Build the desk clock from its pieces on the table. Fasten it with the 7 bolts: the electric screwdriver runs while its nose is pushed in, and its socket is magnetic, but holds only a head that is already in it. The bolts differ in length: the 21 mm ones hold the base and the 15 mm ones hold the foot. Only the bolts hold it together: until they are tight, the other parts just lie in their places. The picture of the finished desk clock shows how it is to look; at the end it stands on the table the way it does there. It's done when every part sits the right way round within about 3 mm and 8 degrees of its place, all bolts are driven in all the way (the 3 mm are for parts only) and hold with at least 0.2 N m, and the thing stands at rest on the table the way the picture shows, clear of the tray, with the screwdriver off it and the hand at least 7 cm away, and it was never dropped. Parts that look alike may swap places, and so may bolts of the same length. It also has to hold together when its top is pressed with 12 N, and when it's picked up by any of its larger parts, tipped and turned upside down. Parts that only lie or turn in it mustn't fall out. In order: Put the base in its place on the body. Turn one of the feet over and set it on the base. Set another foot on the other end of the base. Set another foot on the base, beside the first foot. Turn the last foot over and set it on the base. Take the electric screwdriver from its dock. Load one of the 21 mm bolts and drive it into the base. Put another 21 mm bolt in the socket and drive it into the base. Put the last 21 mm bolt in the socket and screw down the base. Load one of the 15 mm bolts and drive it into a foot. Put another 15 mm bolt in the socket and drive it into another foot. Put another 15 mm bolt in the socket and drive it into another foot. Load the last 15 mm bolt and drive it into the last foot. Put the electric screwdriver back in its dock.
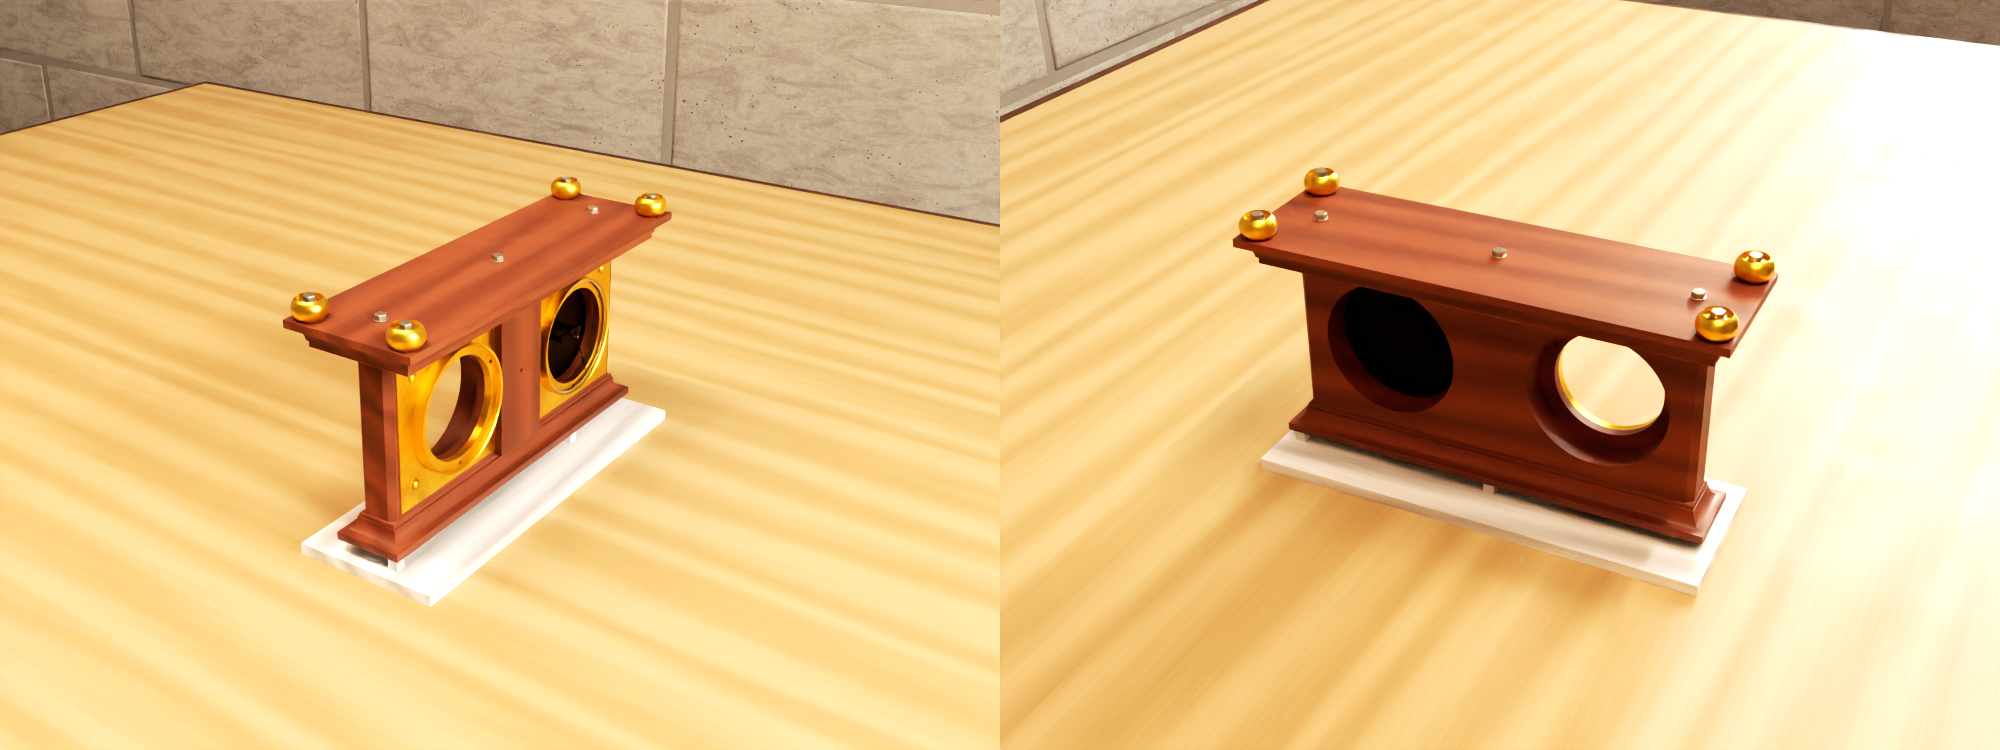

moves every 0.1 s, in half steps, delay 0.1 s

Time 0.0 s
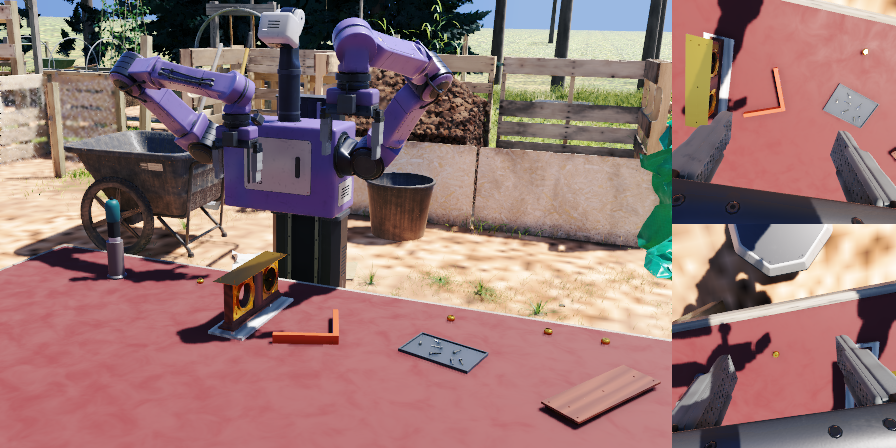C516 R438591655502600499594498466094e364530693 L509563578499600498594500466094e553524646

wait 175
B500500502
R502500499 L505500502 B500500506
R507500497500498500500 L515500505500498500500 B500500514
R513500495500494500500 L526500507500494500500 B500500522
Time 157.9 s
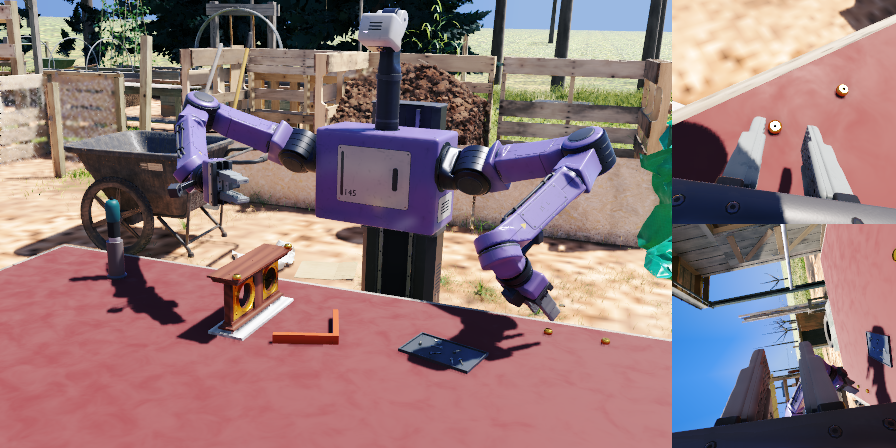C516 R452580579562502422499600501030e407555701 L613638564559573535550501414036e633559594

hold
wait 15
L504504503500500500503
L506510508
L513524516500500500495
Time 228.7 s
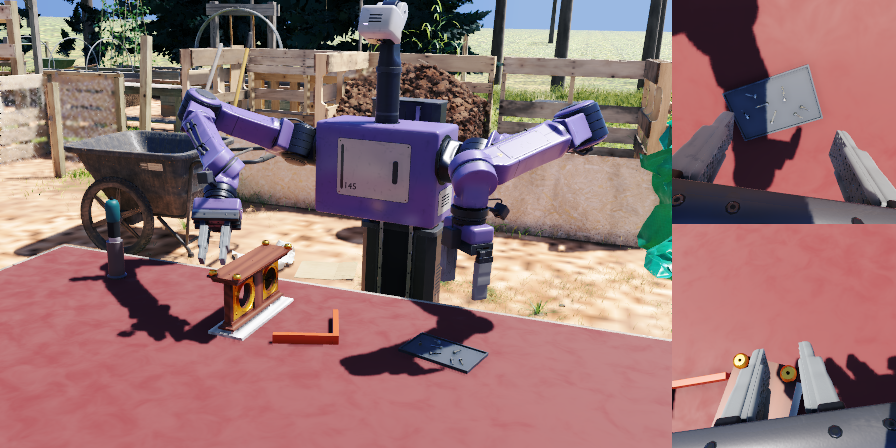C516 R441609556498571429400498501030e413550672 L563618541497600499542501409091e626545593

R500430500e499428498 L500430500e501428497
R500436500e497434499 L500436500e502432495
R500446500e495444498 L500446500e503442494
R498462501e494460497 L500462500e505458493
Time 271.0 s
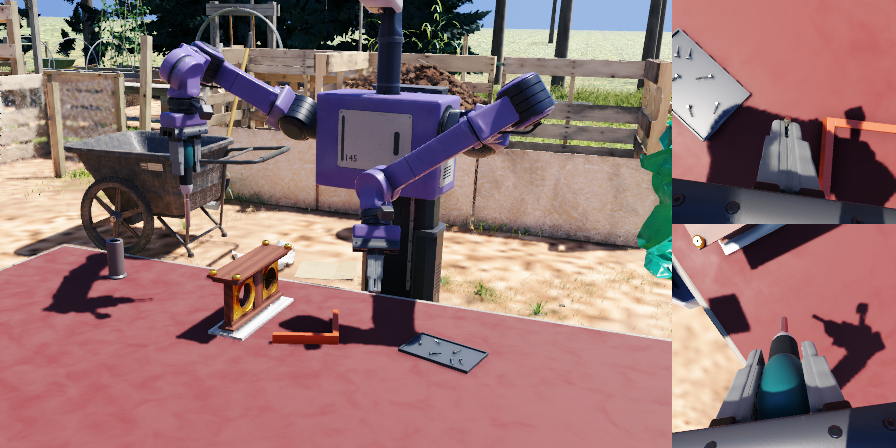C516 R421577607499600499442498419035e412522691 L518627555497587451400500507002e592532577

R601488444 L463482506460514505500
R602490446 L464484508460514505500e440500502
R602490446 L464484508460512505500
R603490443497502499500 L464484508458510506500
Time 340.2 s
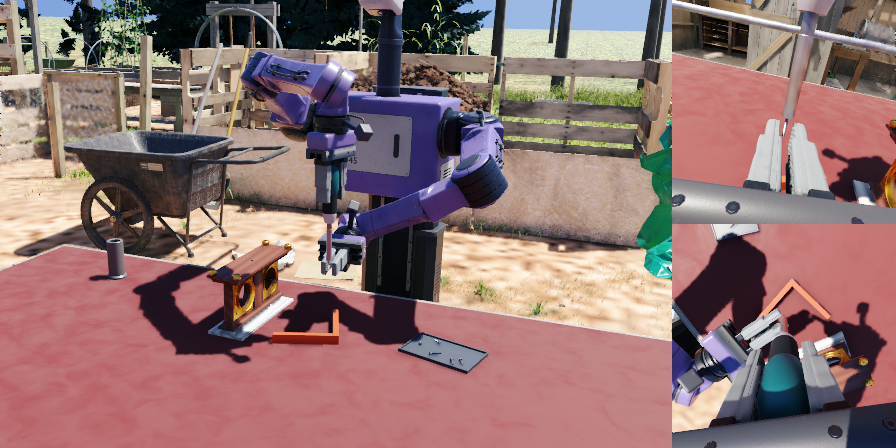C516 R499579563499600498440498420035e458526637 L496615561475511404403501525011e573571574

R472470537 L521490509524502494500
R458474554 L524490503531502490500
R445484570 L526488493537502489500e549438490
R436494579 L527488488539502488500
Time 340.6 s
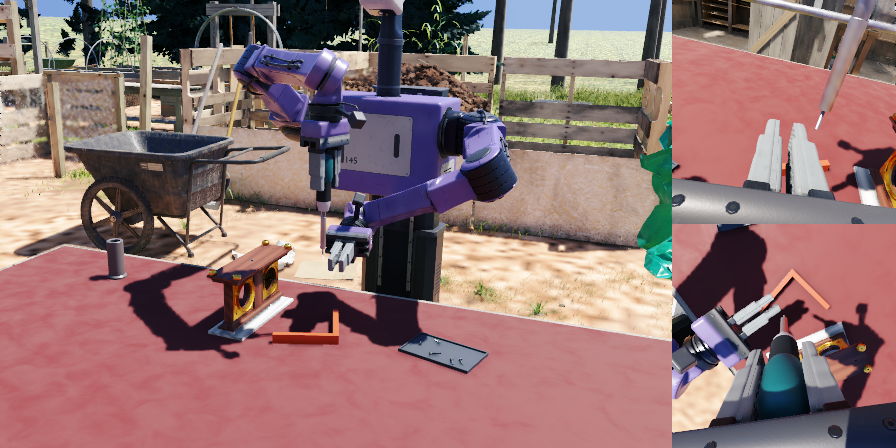C516 R495574568499600498440498420035e452522641 L500614563475525406403501526011e577566573

R431500584e411478568 L529488487542502489500
R432502586 L530490489541504487500
R433500588 L530492489541506487500
R435502587 L533494489541508487500e578468511
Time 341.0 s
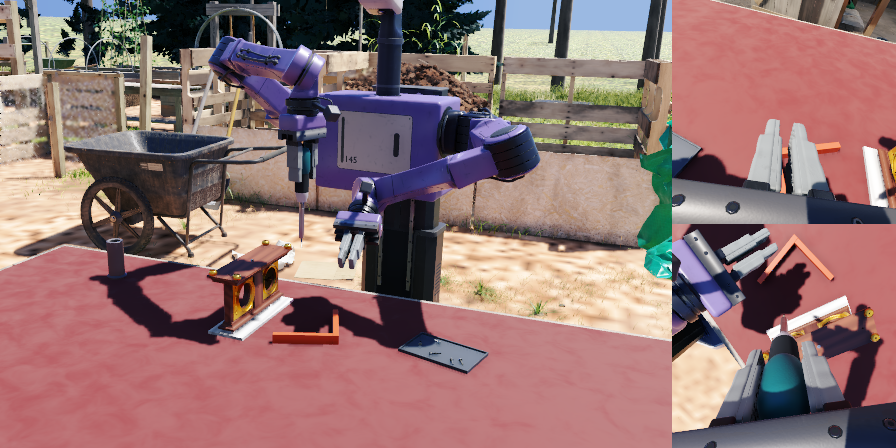C516 R483574583499600497440497420035e435518653 L505613561476550416404501528011e588555572

R439502582e437500577 L534496487541508487500
R446504574 L535498486541508487500
R457506559 L536502487540510486500
R468504542 L538500487540512486500
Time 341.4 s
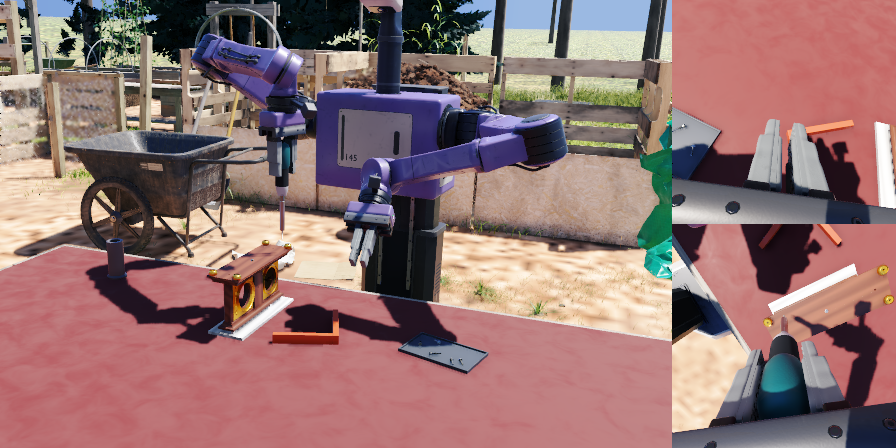C516 R472575598499600498440498420035e423518667 L511613559478571433406501533011e602550575

R481508524 L538506487537514485500
R490510510 L541510483537516485500
R496508502 L542514482536518483500
R498508501 L544514481534520484500
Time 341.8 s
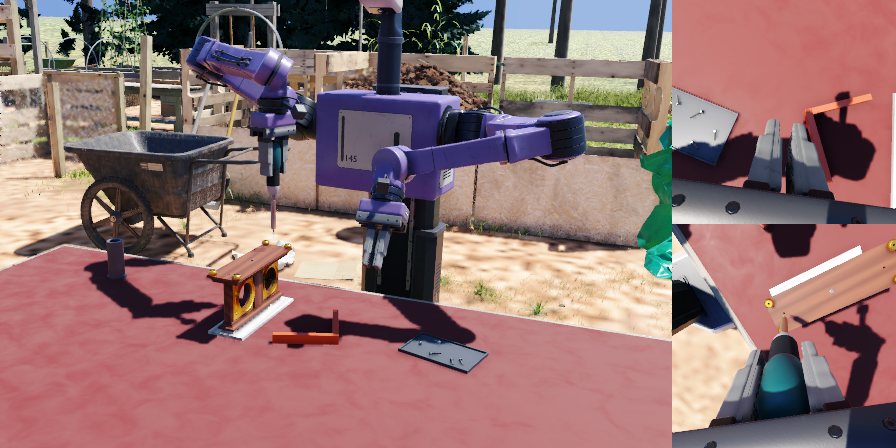C516 R467576604499600498440498420035e419519673 L518615557480587454409501541011e613548578

L544516481532522483500
R501504502 L545516483529524482500
R500500500 L545516483526528481500e514512506
L548516479525530482500
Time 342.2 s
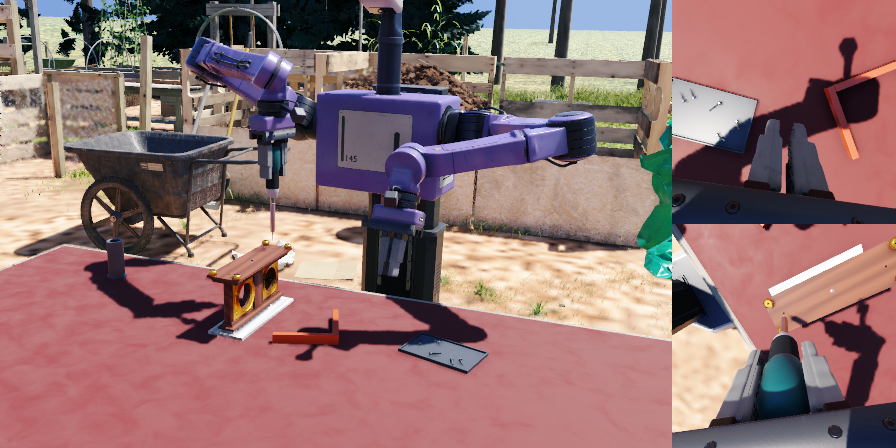C516 R467578604499600498440498420035e419520673 L526618554485596476415501553011e618549581

L550520478523532483500
L551524477520534482500
L551532477516536483500
L550536475512538484500
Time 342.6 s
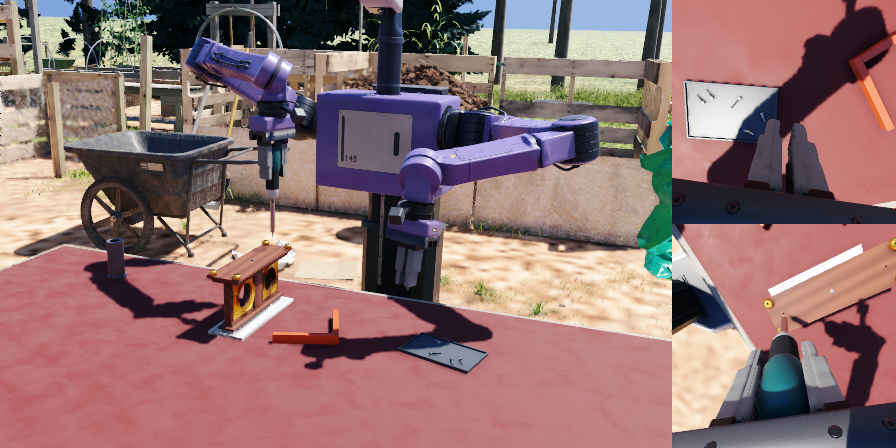C516 R467578603499600498440498420035e419520673 L535622551493599492428500569011e620551581

L548542475511540487500
L546546476508540489500
L546552476506540490500
L543554475502540492500
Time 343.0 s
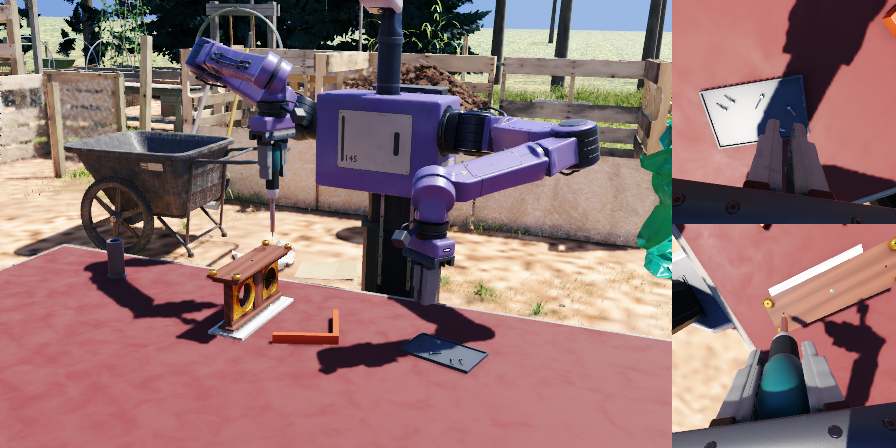C516 R467578603499600498440498420035e419520673 L544629547501600501447500585011e620553581

L538550478502538495500e504526503
Re500500500 L530542484501532497500
L523530488501522497500e504518503
Re499490498 L514516492499514498500
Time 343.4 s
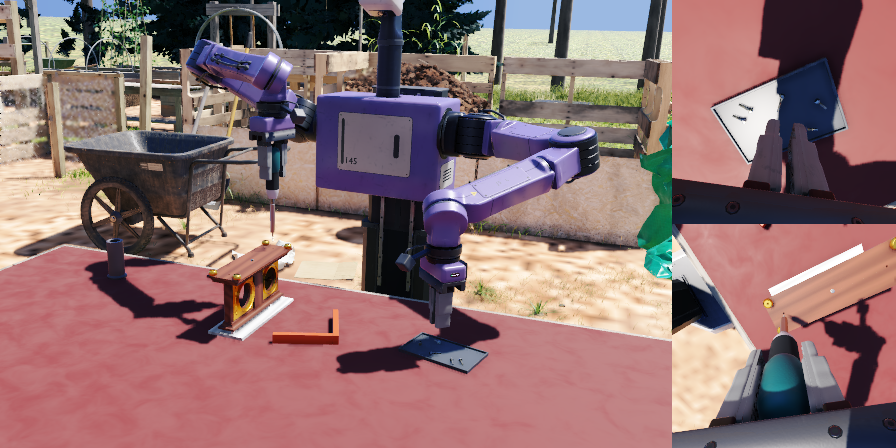C516 R467578603499600499440498420035e419521673 L552639543505600502468500595011e621557582

Le501514502
Re499490498 L501500497500502500500
Le500508500
Re497490499
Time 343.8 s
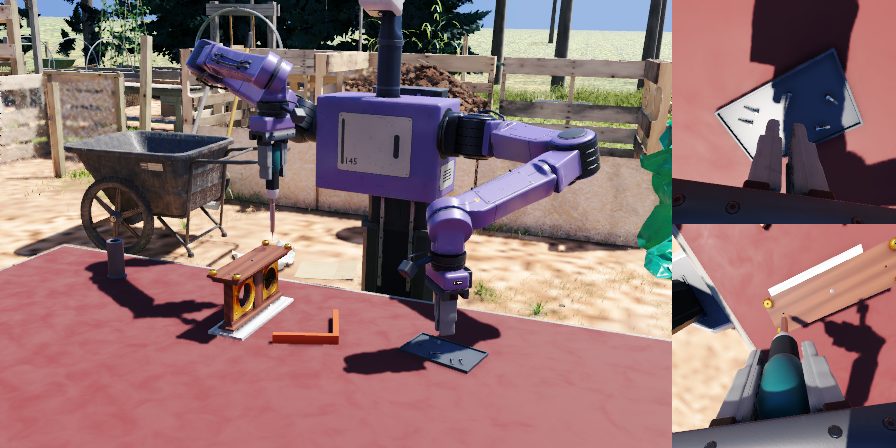C516 R467578604499600498440498420035e419521673 L553641542506600502474500597011e621558582

L501502502e503510501
hold
hold
hold
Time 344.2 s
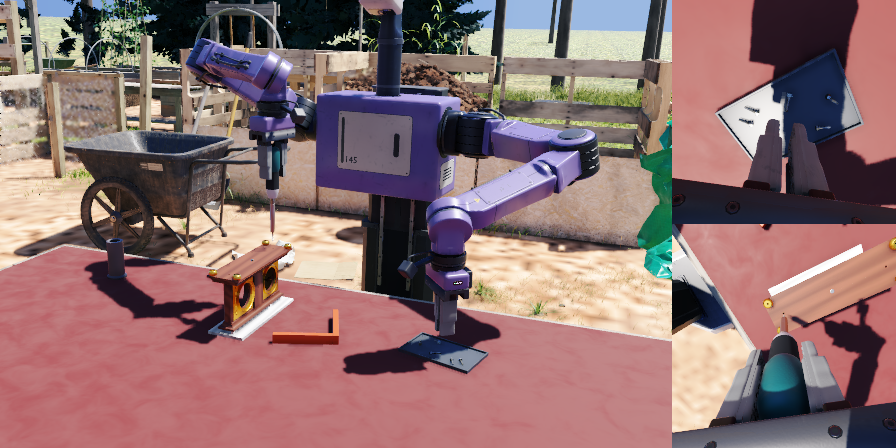C516 R467578603499600498440498420035e419520673 L553641542506600502474500597011e621558582

hold
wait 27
R501502502
R501504502
R501508502
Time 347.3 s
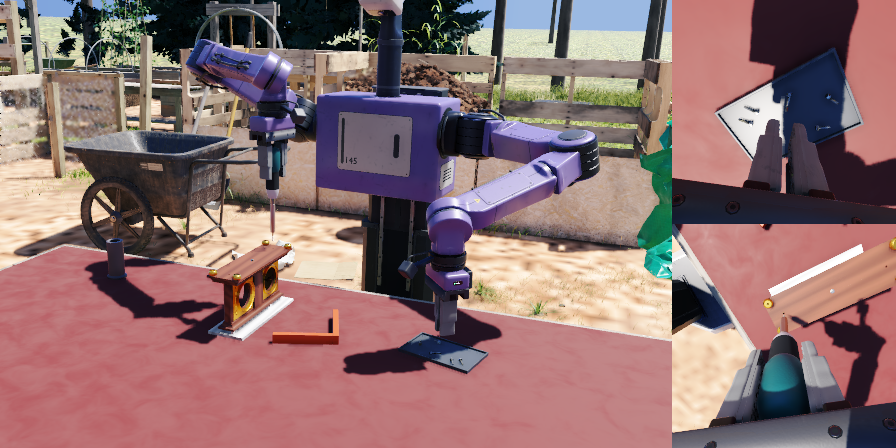C516 R467578604499600498440498420035e419520673 L553641542506600502474500597011e621559582

R500508500
R500510500
R500510500
R501510502
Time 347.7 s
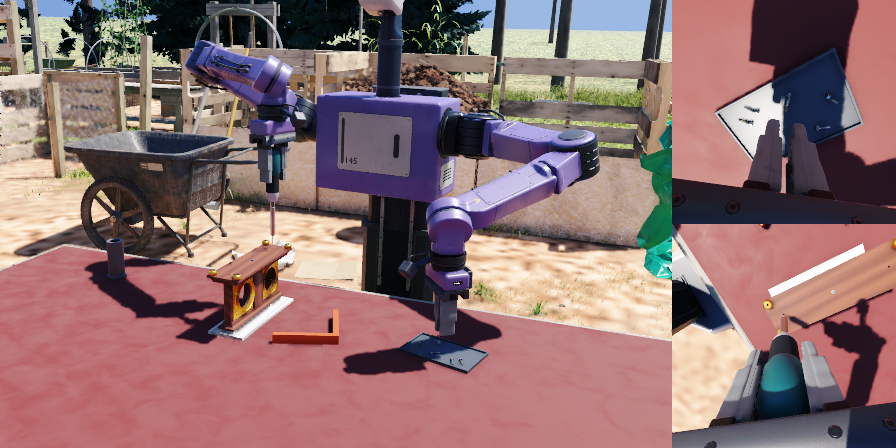C516 R467580603499600498440498420035e419521673 L553641542506600502474500597011e621559582

R501508502
R501506502
R500506500
R500506500
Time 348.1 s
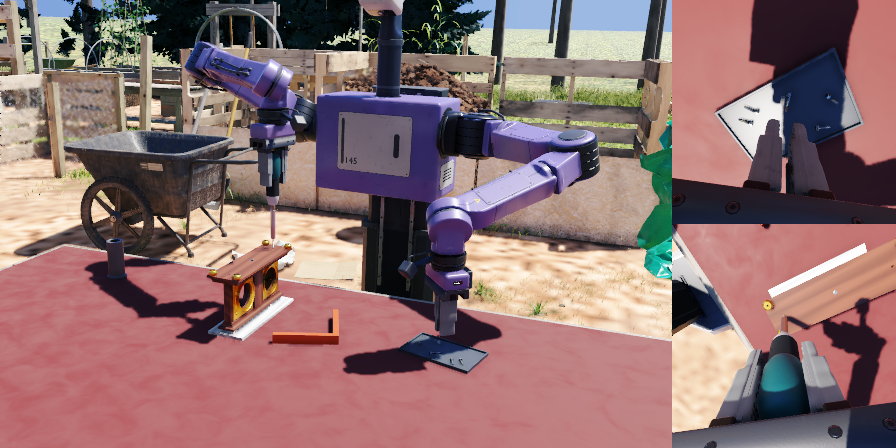C516 R467582604499600498440498420035e418522672 L553641542506600502474500597011e621559582

R500506500
R499504503
R499504503
R501504502
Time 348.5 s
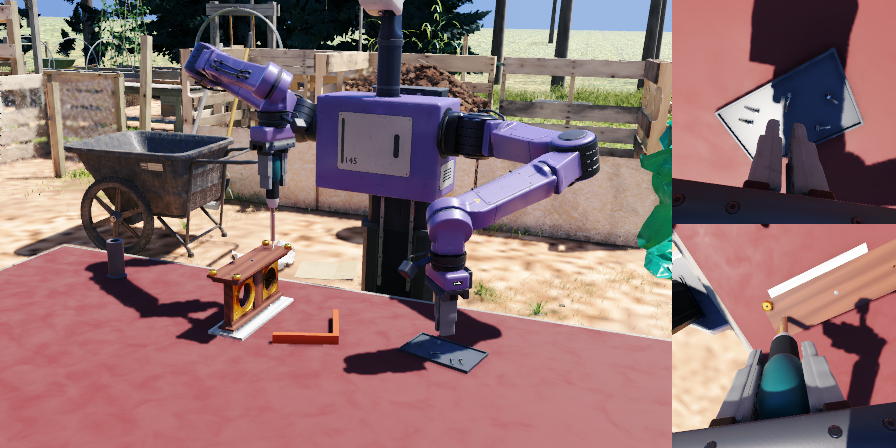C516 R467583604499600498440498420035e418522672 L553641542506600502474500597011e621559582

R501506502
hold
R500502500
hold
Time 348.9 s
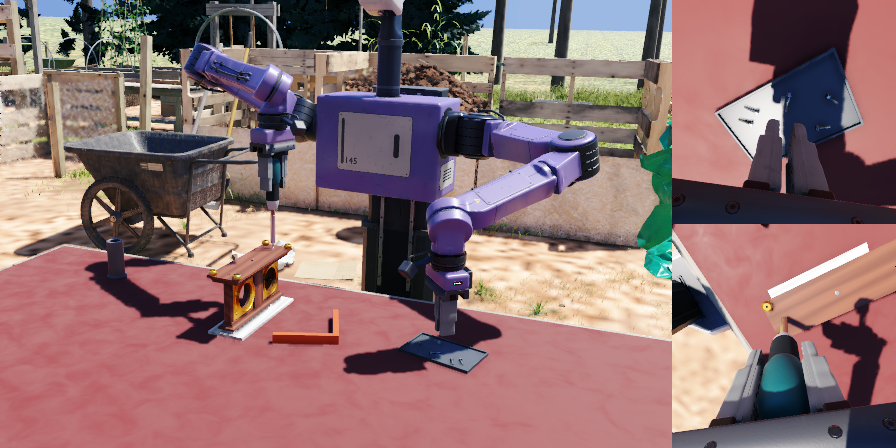C516 R467584604499600498440498420035e418523672 L553641542506600502474500597011e621559582

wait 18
R501502502
R501506502
R501508502
R500508500
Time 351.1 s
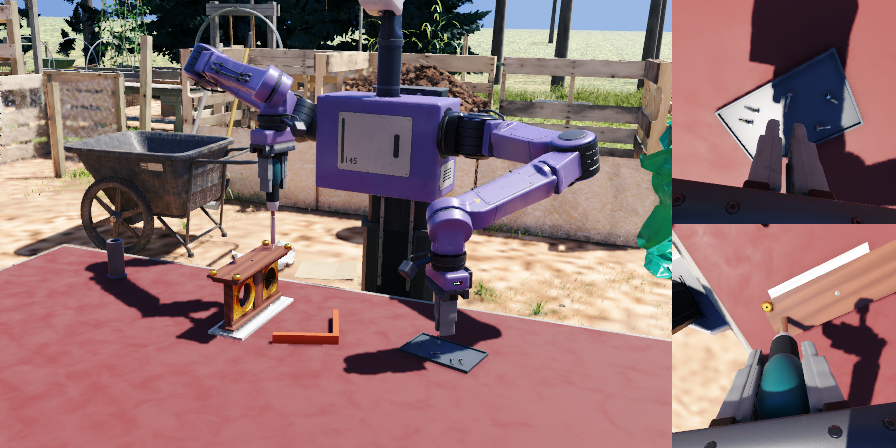C516 R467585604499600498440498420035e418523672 L553641542506600502474500597011e621559582

R500510500
R501510502
R501510502
hold
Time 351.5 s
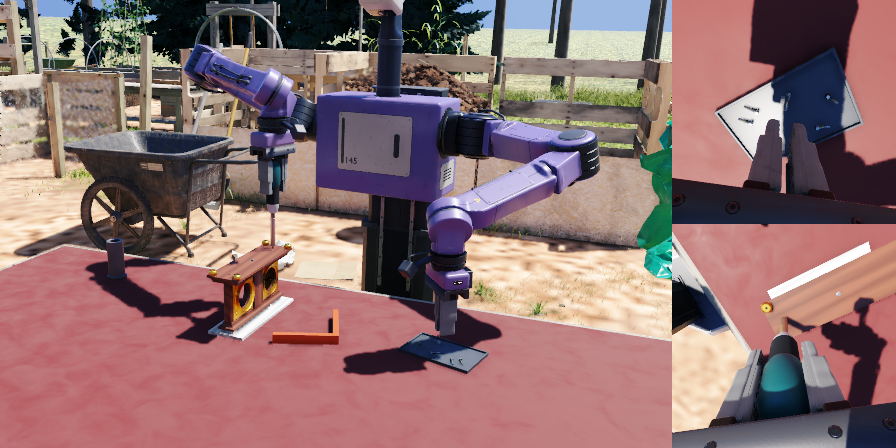C516 R467586604499600498440498420035e418524672 L553641542506600502474500597011e621558582

hold
hold
R500506500
hold
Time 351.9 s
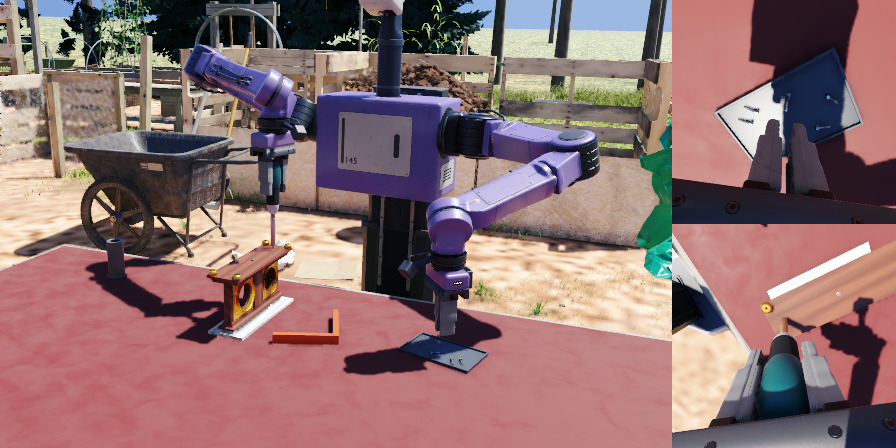C516 R467586604498600498440497420035e418524672 L553641542506600502474500597011e621559582

R500508500
hold
hold
hold
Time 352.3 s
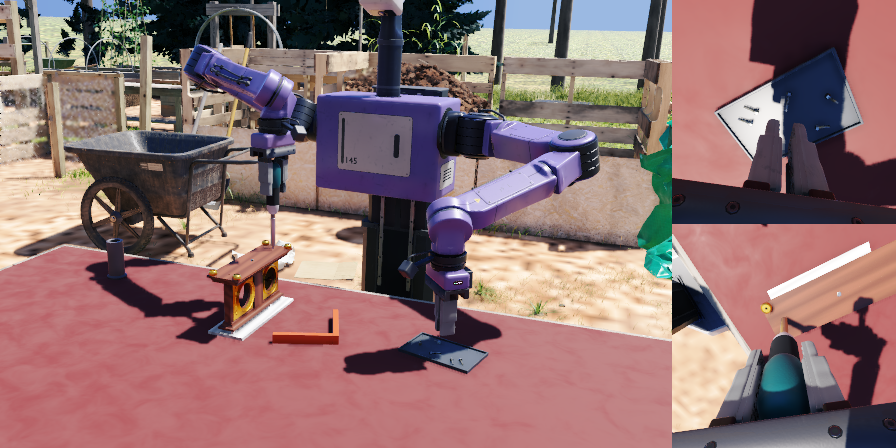C516 R467587604498600498440498420035e418524672 L553641542506600502474500597011e621559582

hold
hold
hold
R500508500
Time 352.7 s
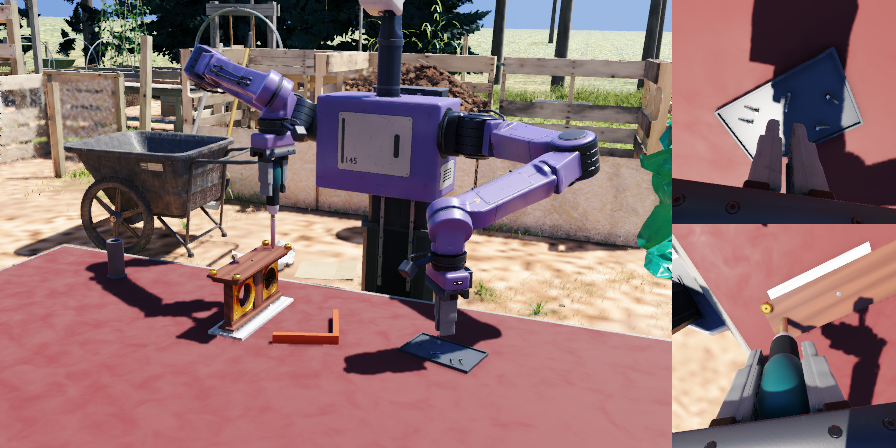C516 R467587604498600498440498420035e418524672 L553641542506600502474500597011e621559582

hold
hold
hold
hold
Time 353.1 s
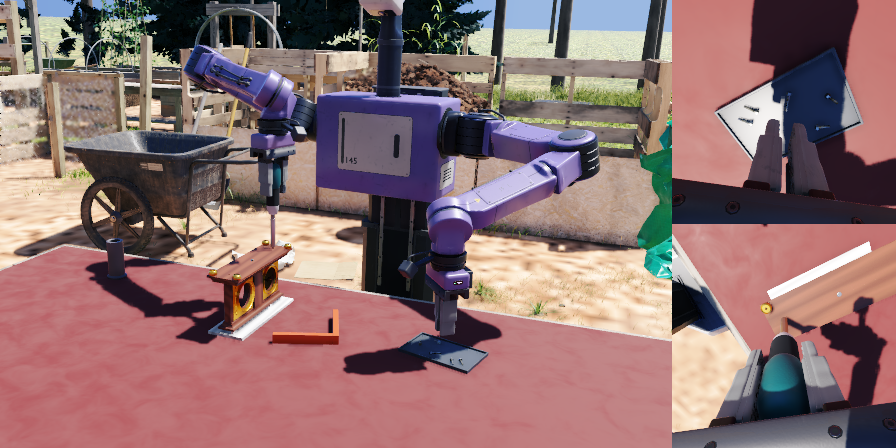C516 R467587604498600498440498420035e418524671 L553641542506600502474500597011e621559582

hold
hold
R500508500
hold
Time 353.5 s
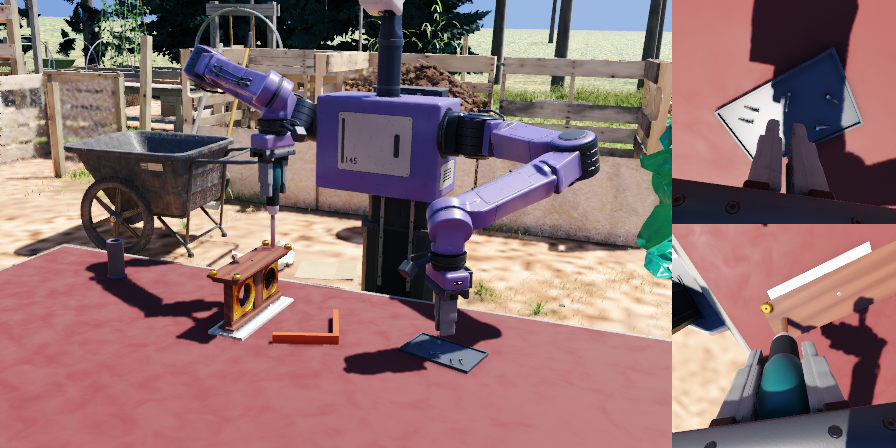C516 R467587604498600498440498420035e418524671 L553641542506600502474500597011e621559582

hold
hold
hold
hold
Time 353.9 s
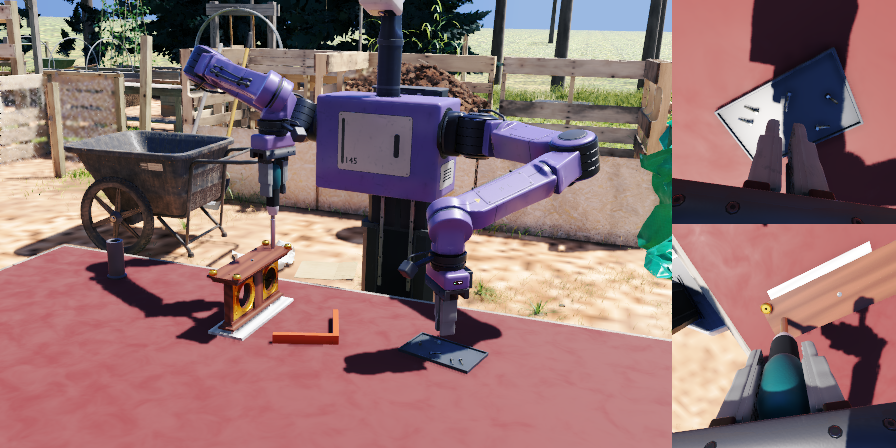C516 R467587604498600498440498420035e418524671 L553641542506600502474500597011e621559582

R500508500
hold
hold
hold
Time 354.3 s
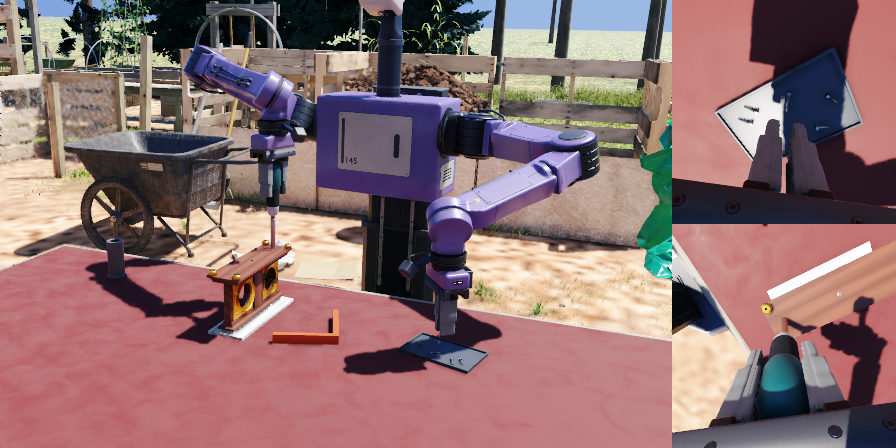C516 R467588604498600498440498420035e418524671 L553641542506600502474500597011e621559582

hold
hold
R500508500
hold
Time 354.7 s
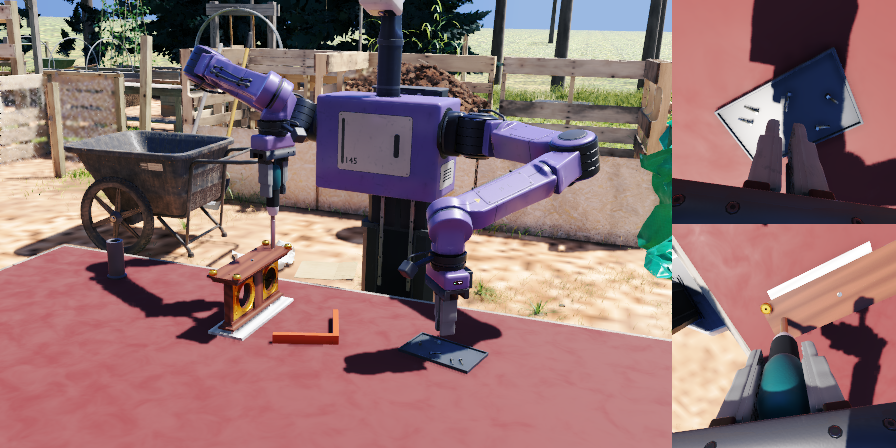C516 R467588604498600498440498420035e418524671 L553641542506600502474500597011e621559582

hold
hold
hold
hold
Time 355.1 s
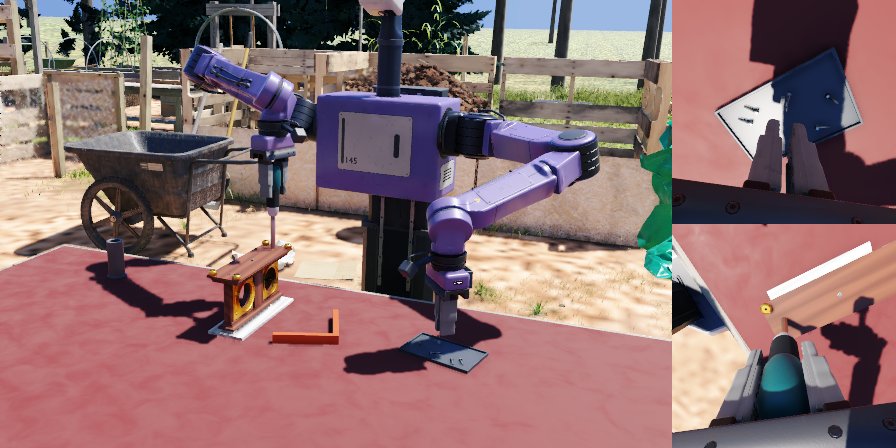C516 R467588604498600498440498420035e418524671 L553641542506600502474500597011e621559582

hold
R500508500
hold
hold
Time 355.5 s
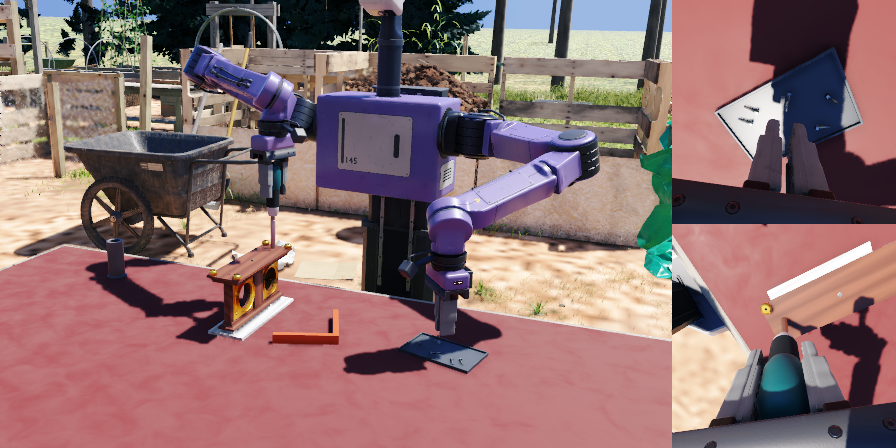C516 R467588604498600498440498420035e418524671 L553641542506600502474500597011e621559582

hold
hold
hold
R501508502
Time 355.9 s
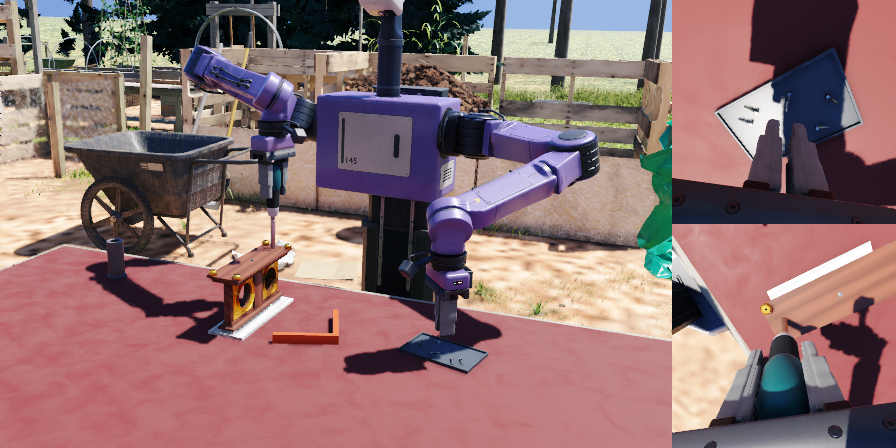C516 R467588604498600498440498420035e418524671 L553641542506600502474500597011e621559582

hold
hold
hold
hold
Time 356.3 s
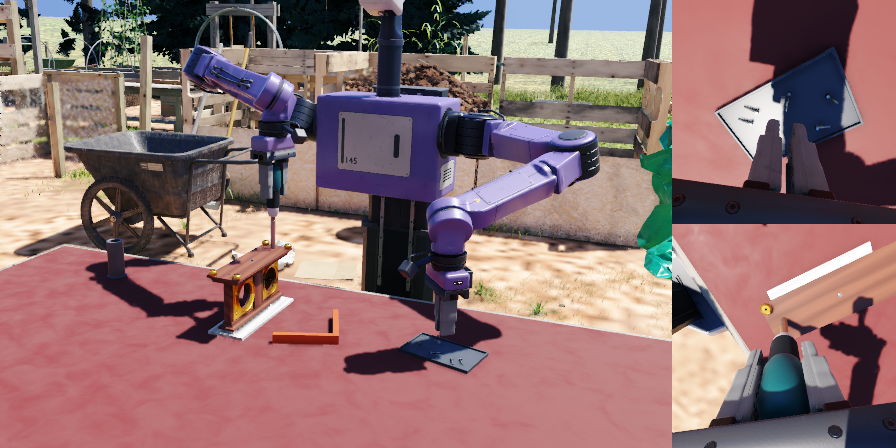C516 R467588604498600498440497420035e417524671 L553641542506600502474500597011e621559582

hold
R498508501
hold
hold
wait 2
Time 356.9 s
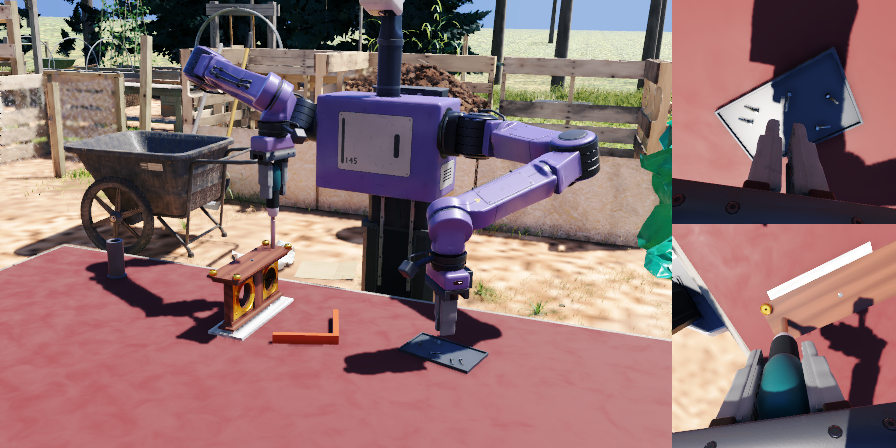C516 R467588604499600498440497420035e417524671 L553641542506600502474500597011e621559582

hold
Re504492500
hold
hold
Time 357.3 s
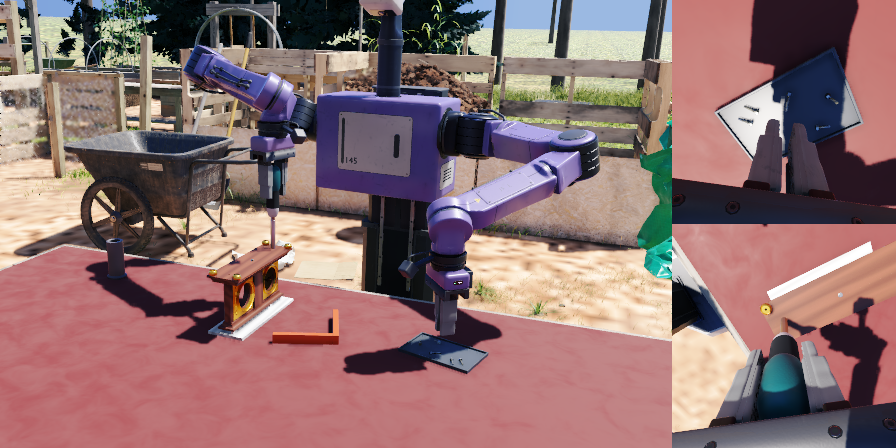C516 R467588604499600498440498420035e417524672 L553641542506600502474500597011e621559582

hold
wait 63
R500502500 L498504501
R500486500 L496514500
R500470500 L493526499500498500500
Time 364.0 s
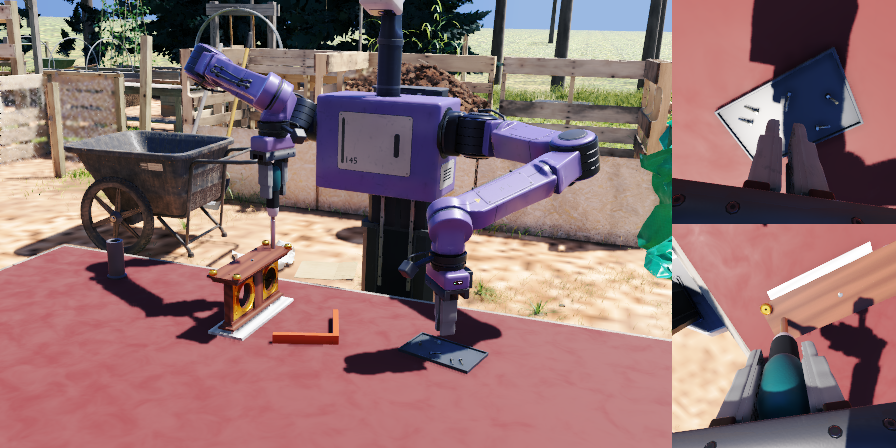C516 R467588604499600498440498420035e418523672 L553641542506600502474500597011e621558582

R500460500 L492536498
R500454500 L495540498
R501462502 L497536499500498500500
R503474501 L498526501
